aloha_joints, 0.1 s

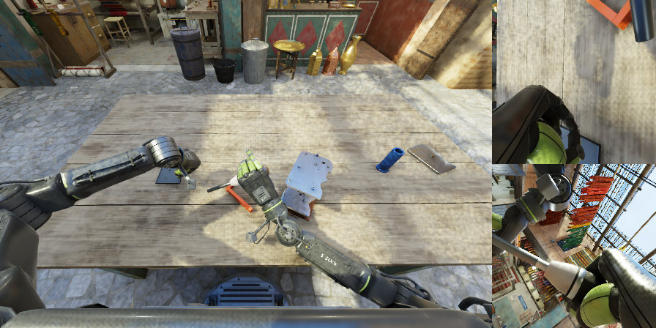R joints 9 28 -53 116 -101 -26 84, 441 8 166, 96 25 -15, -1 55 83, 0, tips 15 43 122, 21 49 125, 4 45 121, -12 47 122, -27 89 109. L joints 61 49 -75 110 42 -76 12, 488 229 56, 7 49 -87, -75 60 28, 0, tips 18 -39 106, 19 -52 108, 6 -45 63, -11 -43 56, -22 -42 51. Torso joints 377. Base. Head 0 50. Camera 99 1 581, 64 0 -77, 0 -100 0
[1.062, 0.857, -1.306, 1.927, 0.740, -1.324, 0.205, 0.00, 0.018, -0.039, 0.106, 0.019, -0.052, 0.108, 0.006, -0.045, 0.063, -0.011, -0.043, 0.056, -0.022, -0.042, 0.051, 0.157, 0.489, -0.920, 2.033, -1.771, -0.456, 1.474, 0.00, 0.015, 0.043, 0.122, 0.021, 0.049, 0.125, 0.004, 0.045, 0.121, -0.012, 0.047, 0.122, -0.027, 0.089, 0.109, 0.377, 0.000, 0.000, 0.000, 0.001, 0.872]

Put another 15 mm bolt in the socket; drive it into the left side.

[1.065, 0.870, -1.316, 1.950, 0.747, -1.302, 0.141, 0.00, 0.018, -0.042, 0.105, 0.020, -0.047, 0.105, 0.006, -0.044, 0.064, -0.011, -0.043, 0.056, -0.022, -0.042, 0.051, 0.154, 0.487, -0.916, 2.036, -1.760, -0.450, 1.465, 0.00, 0.020, 0.064, 0.113, 0.018, 0.023, 0.110, 0.004, 0.043, 0.121, -0.012, 0.047, 0.122, -0.027, 0.089, 0.109, 0.377, 0.000, 0.000, 0.000, 0.001, 0.872]
